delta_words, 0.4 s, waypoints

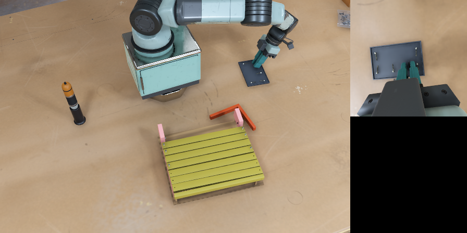R 299 1198 1227, -42 90 -11, -24 0 97, 11. Camera 1219, -4 78 62, 100 5 0

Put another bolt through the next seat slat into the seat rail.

R down 1 tipaway 0 close 3
